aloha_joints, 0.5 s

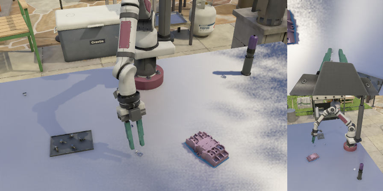R joints 24 40 101 14 31 -61, 450 -154 67, 29 5 -96, 19 -98 0, 24. Camera 1089 -299 744, -78 21 -59, 27 96 -1
[0.414, 0.703, 1.762, 0.248, 0.532, -1.059, 0.30]

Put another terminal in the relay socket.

[0.595, 0.783, 1.885, 0.924, 0.781, -2.416, 0.30]
